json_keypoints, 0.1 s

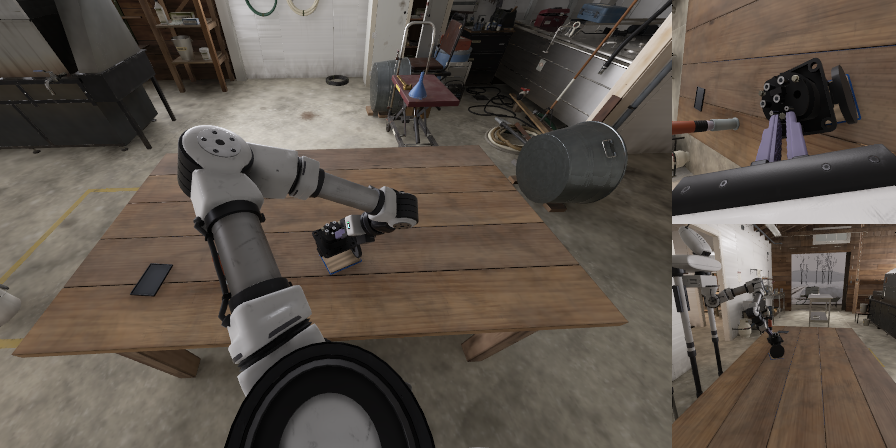R 685 -42 934, 36 55 -76, 36 -83 -43, 8. Base. Camera 248 -4 1469, 67 -3 -75, -5 -100 0
{"arm": {"points": [642.6, -107.2, 1024.9, 680.4, -30.0, 940.1, 690.6, -53.3, 928.0]}, "base": [0.0, 0.0, 0.000]}

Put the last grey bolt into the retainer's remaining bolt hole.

{"arm": {"points": [642.6, -107.8, 1024.3, 681.8, -34.3, 937.3, 689.0, -50.9, 928.8]}}
